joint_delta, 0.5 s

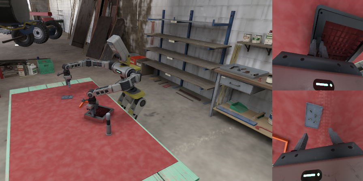R joints 92 55 -90 72 -89 91 17, 518 -389 132, 0 0 -100, -1 -100 0, 70. L joints 97 37 -113 83 -79 73 -19, 504 206 55, -4 -3 -100, -87 -48 5, 12. Torso joints 333. Base. Camera 1048 1488 894, -57 -72 -40, -79 61 3

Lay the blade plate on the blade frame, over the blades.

R504499501499501505499500 L518492481498506494501488 T496 B500500500
